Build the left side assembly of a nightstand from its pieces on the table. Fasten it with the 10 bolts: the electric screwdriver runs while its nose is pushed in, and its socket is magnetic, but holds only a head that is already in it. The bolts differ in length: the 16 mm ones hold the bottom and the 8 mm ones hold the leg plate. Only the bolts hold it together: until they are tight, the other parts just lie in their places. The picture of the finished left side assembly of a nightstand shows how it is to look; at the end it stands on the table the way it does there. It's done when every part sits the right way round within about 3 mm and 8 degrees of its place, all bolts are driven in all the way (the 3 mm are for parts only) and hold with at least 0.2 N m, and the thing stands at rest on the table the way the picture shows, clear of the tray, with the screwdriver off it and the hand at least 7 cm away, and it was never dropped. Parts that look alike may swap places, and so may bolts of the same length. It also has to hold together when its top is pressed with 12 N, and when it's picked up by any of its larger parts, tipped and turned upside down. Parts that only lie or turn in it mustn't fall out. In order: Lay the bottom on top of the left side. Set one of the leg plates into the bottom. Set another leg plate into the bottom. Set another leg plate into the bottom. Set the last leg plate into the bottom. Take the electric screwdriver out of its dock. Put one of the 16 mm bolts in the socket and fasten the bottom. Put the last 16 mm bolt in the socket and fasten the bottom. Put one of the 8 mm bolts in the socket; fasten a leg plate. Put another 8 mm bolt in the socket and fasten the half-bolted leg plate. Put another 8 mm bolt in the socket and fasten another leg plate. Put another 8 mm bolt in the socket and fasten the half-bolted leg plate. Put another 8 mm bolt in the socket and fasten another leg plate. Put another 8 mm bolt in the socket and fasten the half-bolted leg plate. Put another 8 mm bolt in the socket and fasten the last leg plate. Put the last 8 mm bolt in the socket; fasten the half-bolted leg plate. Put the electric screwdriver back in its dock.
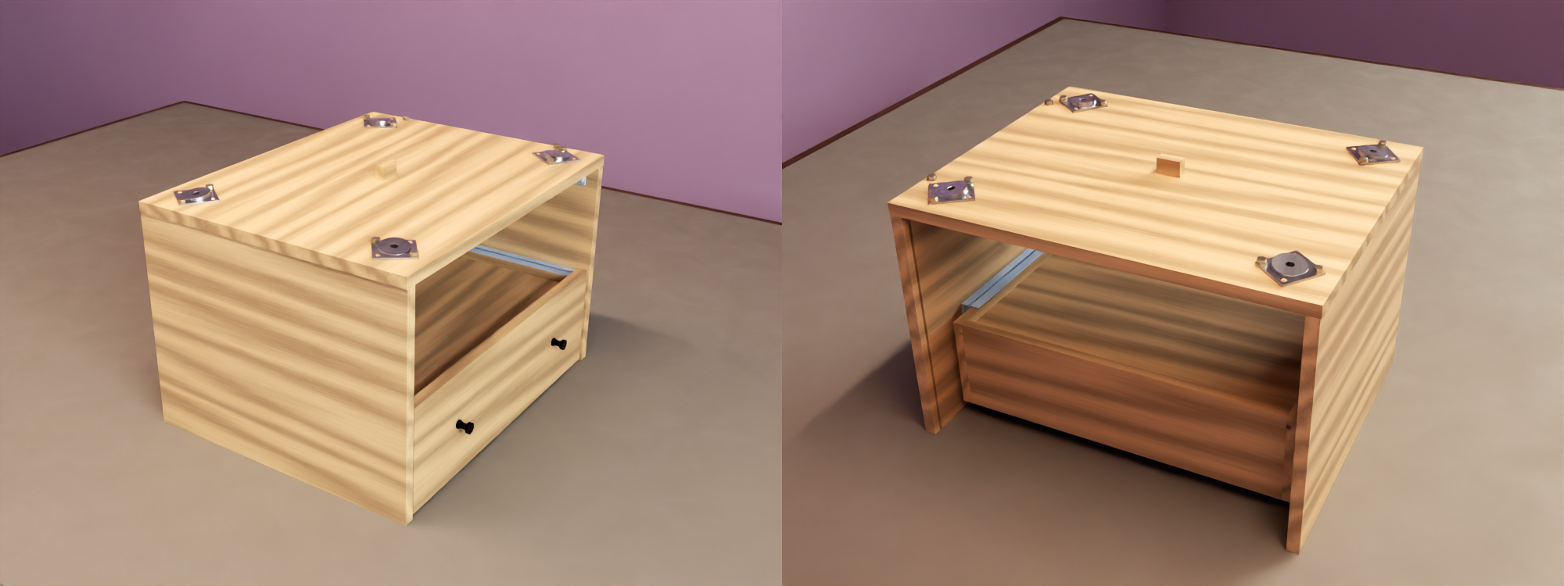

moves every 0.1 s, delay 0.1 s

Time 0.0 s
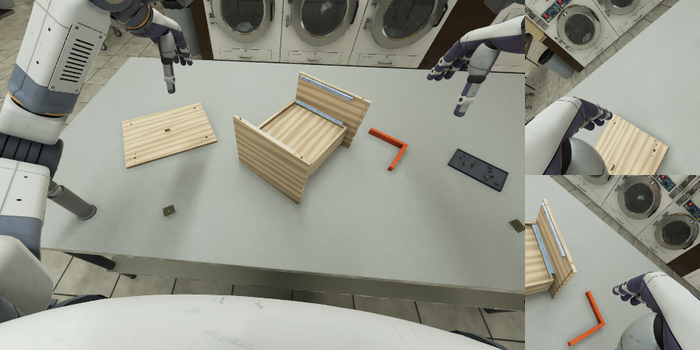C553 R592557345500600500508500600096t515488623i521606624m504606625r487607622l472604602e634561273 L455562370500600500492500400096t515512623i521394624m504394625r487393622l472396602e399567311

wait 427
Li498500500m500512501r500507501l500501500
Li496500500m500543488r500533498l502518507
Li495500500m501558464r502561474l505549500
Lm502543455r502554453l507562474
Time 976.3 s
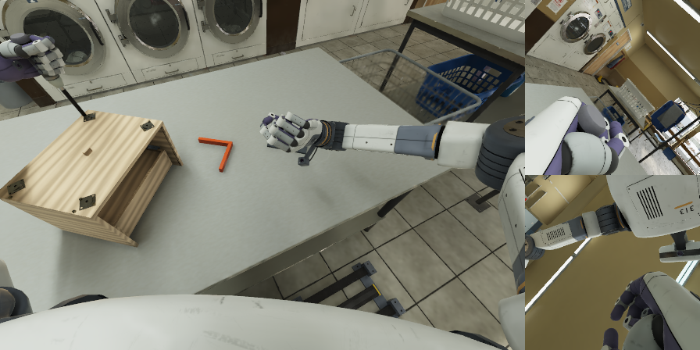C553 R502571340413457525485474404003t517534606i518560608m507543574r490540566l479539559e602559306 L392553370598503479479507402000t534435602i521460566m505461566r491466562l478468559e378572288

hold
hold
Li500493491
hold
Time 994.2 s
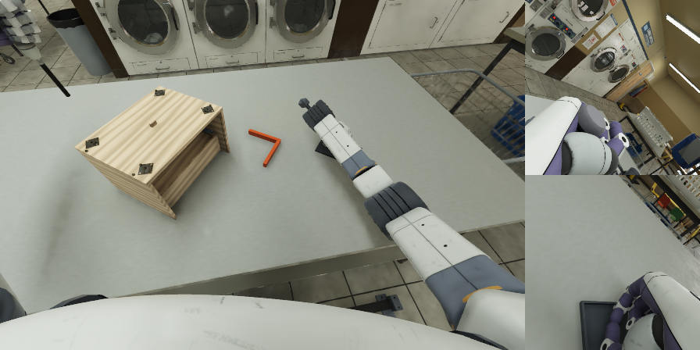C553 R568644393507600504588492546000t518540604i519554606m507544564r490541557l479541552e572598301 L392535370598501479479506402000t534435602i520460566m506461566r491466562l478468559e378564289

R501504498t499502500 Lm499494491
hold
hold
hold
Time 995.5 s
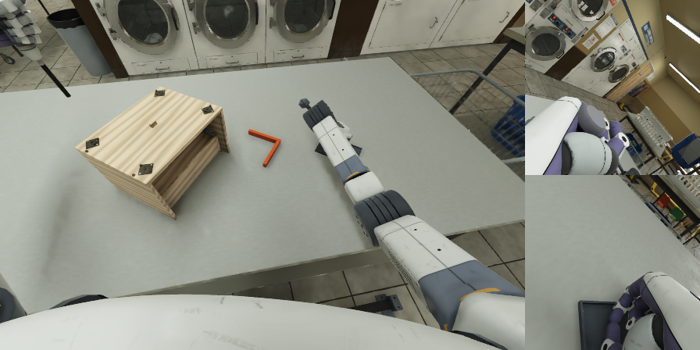C553 R568644392507600504589492546000t518540605i519554606m507544564r490542557l479541552e567602299 L392536370598501479479506402000t534435601i520460566m505461566r491466562l478468559e378564289

hold
R500504499499500501500
hold
Lt500498499
Lr499491492
Rt501503499 Ll501492490
hold
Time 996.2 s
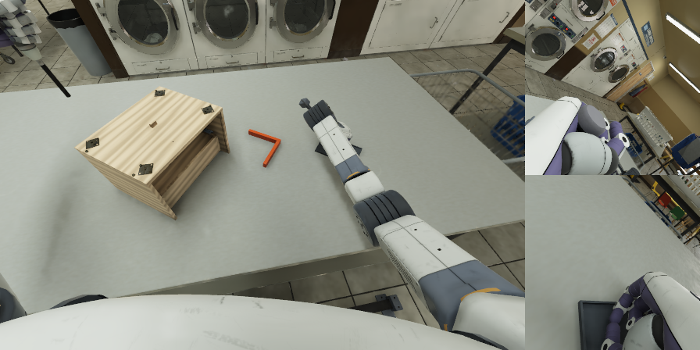C553 R568644392506600503589493546000t518540605i519554606m507544564r490542557l479541552e567602299 L392536370598501479479506402000t535435602i520460566m505461566r491466562l478468559e378564289

Lm501493491
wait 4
Lm500493491r498490493
Ri500498500 Ll500492490
hold
Lm499493491
Lt499497498i501493492
hold
Lr499491492
hold
hold
Li501493491
hold
Lt499498499
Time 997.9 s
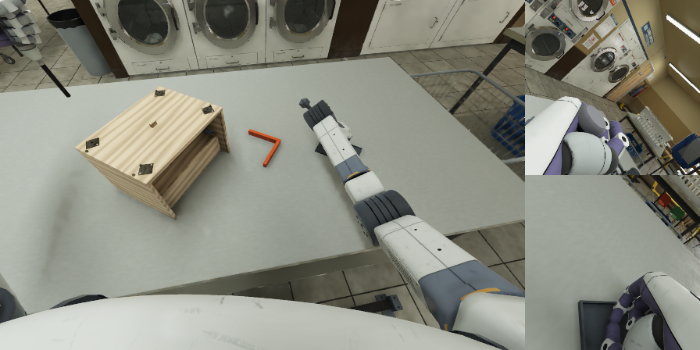C553 R568644392506600503589493546000t518540605i519554607m507544564r490542557l479541552e567602299 L392536370598501479479506402000t535435601i521460566m506461566r491466562l478468559e378564289

hold
Lr500491492
hold
Lm500493491
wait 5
Lt500499498
hold
R500503500 Lm501493491r499491492
R500502500
R500500500
R500498499 Lt499499500
R501496499
R501493500t501503498i501497499 Lm500493491
R500491500 Lr498491493
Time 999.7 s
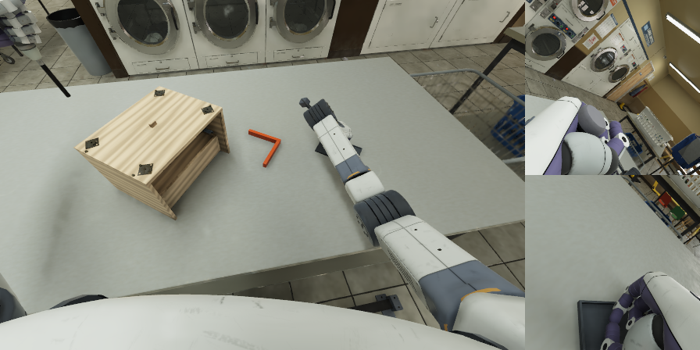C553 R568643392506600503589493546000t518541605i519554607m507544564r490542557l479541552e567602299 L392536370598501479479506402000t534435601i521460566m506461566r491466562l478468559e378564289

R500491500
R500493501t500504498 Lm499493491
R500495501 Lt500498500
R500497500
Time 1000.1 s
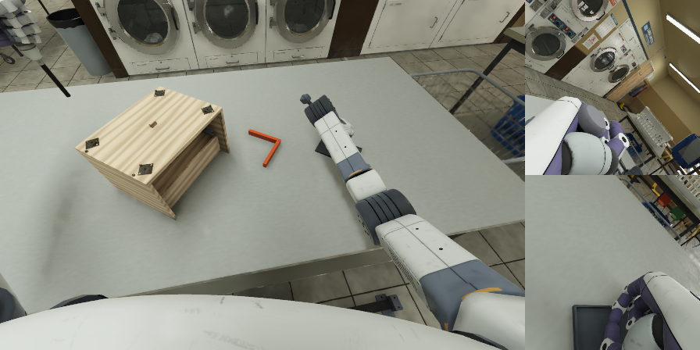C553 R568640392506600503589493546000t519540605i520553607m507544564r490542557l479541552e567601299 L392536370598501479479506402000t534435601i521460566m506461566r490466562l478468559e378564289

Ri500497499 Ll500493490
Li500494491
Lr499491492
Lt499498498
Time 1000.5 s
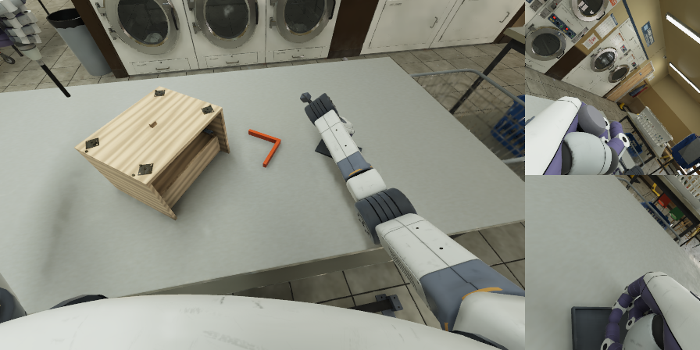C553 R568639392506600503589493546000t518540605i519553608m507544564r490542557l479541552e567601300 L392536370598501479479506402000t535435603i520460566m505461566r490466562l477468559e378564289

hold
Lr500490492
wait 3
Rt501504498 Lm500493491l500492490
Li501494490
hold
hold
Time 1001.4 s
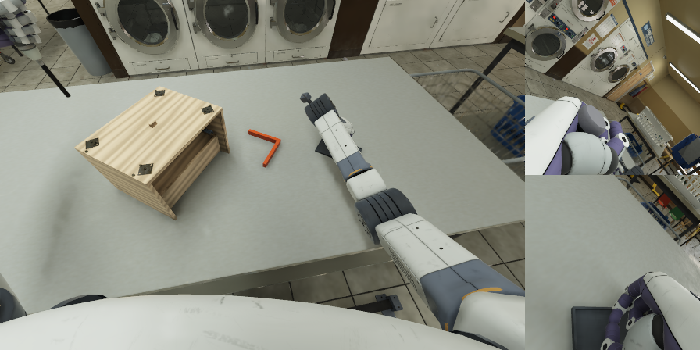C553 R568639392506600503589493546000t518540606i519553608m507544564r490542557l479541552e567601299 L392536370598501479479506402000t534435602i520460566m505461566r491466562l477468559e378564289

hold
Lm501493491
Ll501492490
Lr499491493
Li501493491
hold
Lm500493491
Lr498491492
hold
Lm499493491
Lt500498498
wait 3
Lr499490493
Ll500492491
hold
Lt499498499
Lr500491492
hold
hold
Lt499498500m500493491
hold
hold
Lr499491492
hold
Lt500498498
hold
hold
Lt499498498
Lm501493491l500493490
hold
R500497500 L502499499
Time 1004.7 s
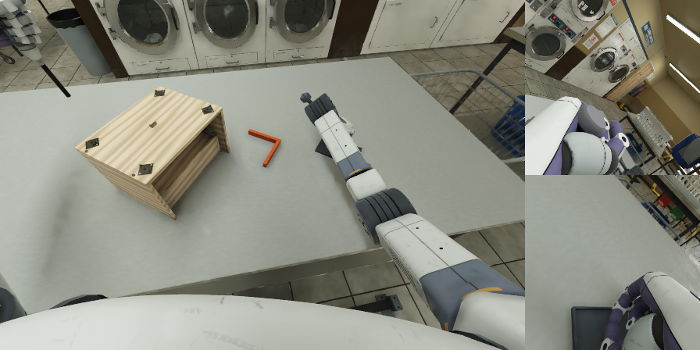C553 R568639392506600503589493546000t518541606i519553608m507544564r490542557l479541552e567601299 L392536370598501479479506402000t534434601i520460566m506461566r491466562l478468559e378564289

R500492499501500499500 L507499498500501502500r498491492
R498486498502499498500 L513499496500502503500l500492490
R494484494505496496500 L519499493499503503500m500493491
R489483491508493493500 L524499491499503504500
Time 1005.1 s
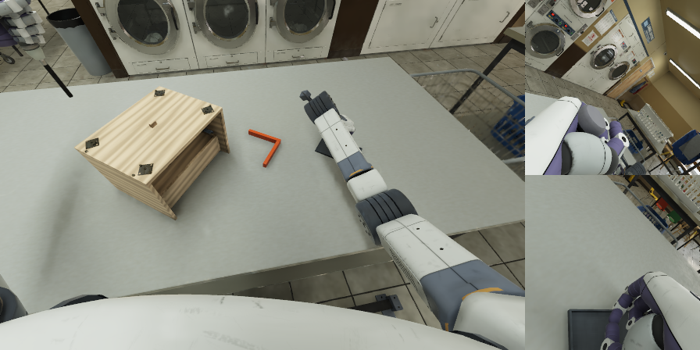C553 R568636392507600504588492546000t518541606i519553608m507544564r490542557l479541552e568601299 L395536370598503478478505403000t534434601i520460566m506461566r490466562l478468559e377565288

R486484488510491490500 L530498490499504505500
R486484487511490489500 L534498490499505505500m499493491
R485485486512490489500 L537498489499505506500i501493492r499490493l501492490
R486485486512490489500 L538498489499505506500
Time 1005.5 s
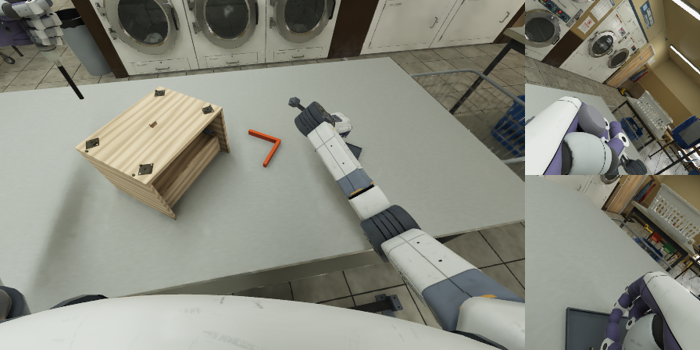C553 R563629388518596519580474554000t518541606i519553608m507544564r490542557l479541552e571608293 L407536366596508472472502404000t534434601i520460566m506461566r490466562l478468559e376568285

R485485486512489489500 L538498488499506506500e498499497
R486485486512489489500 L539499488499506506500
R486486487512490489500 L539498488499505507500
R485486488512490489500e515504489 L539498488499505507500t499499499r500491492
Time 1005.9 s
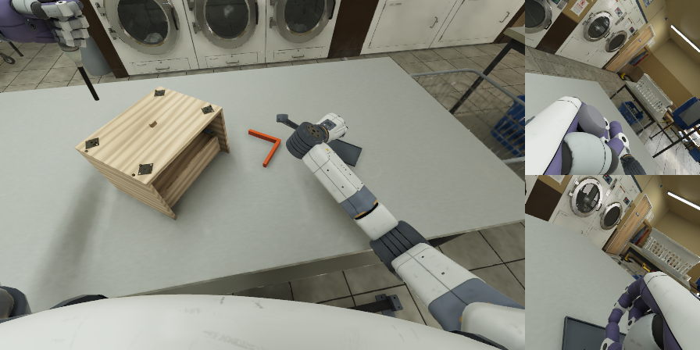C553 R556621382530586542563450559000t518541606i519553608m507544564r490542557l479541552e577613285 L425535360592515463463497407000t534434601i520460566m505461566r490466562l478468559e375568283

R485486487512490489500 L539498488499506506500
R486486487512490489500 L538498489499506506500
R486486487511490489500 L539498489499505506500t500499500
R487486487512490489500 L539498488499505506500i500493491
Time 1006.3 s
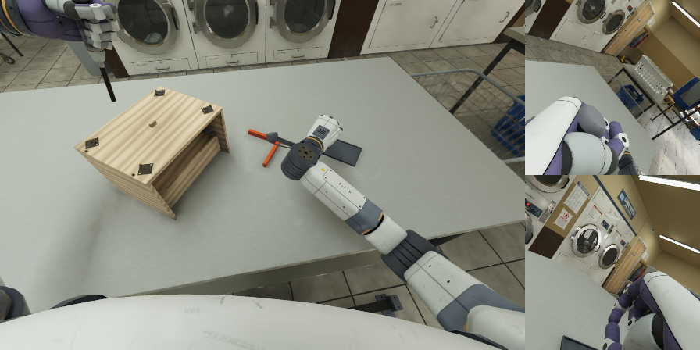C553 R551616378535574558548433557000t518541606i519553608m507544564r490542557l479541552e583615281 L439535356587521456457493410000t534435601i520460566m505461566r491466562l478468559e376568286

R487486487512490489500 L540498487499506506500m500493491
R487486487512489489500 L539498488499506507500r499491492e508495514
R487486488512489489500 L538499489499505507500
R487486487512490489500e517494496 L538499488499505506500
